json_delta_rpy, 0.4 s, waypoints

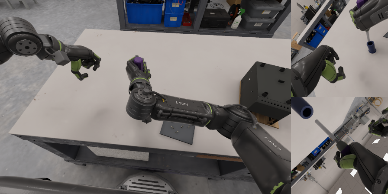R 502 40 261, 88 -46 -7, 43 87 -24, 0, tips 34 64 103, 20 38 67, 6 37 68, -9 33 65, -22 34 65. L 449 254 244, 4 -2 -100, -87 49 -4, 14, tips 17 -27 106, 17 -68 108, 6 -44 74, -10 -40 66, -22 -39 59. Base. Head 6 53. Camera 96 10 599, 60 6 -80, 11 -99 0

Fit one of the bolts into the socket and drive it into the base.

{"right": {"position": {"x": -0.1, "y": 0.1, "z": 0.3}, "rotation": {"roll": 0.2, "pitch": 0.2, "yaw": 0.0}, "thumb": {"thumb_x": -0.3, "thumb_y": 1.3, "thumb_z": -0.9}, "index": {"index_x": 0.6, "index_y": 7.7, "index_z": -9.4}, "middle": {"middle_x": -0.2, "middle_y": 7.5, "middle_z": -11.3}, "ring": {"ring_x": -1.5, "ring_y": 8.9, "ring_z": -18.1}, "little": {"little_x": 0.1, "little_y": 4.7, "little_z": -19.6}}, "left": {"position": {"x": -0.1, "y": -0.1, "z": 0.0}, "thumb": {"thumb_x": 0.0, "thumb_y": 0.3, "thumb_z": -0.5}, "index": {"index_x": -0.1, "index_y": 0.3, "index_z": 0.0}, "middle": {"middle_x": -0.3, "middle_y": -0.2, "middle_z": 0.1}, "ring": {"ring_x": 0.0, "ring_y": 0.0, "ring_z": -0.4}, "little": {"little_x": 0.2, "little_y": 0.4, "little_z": -0.8}}}
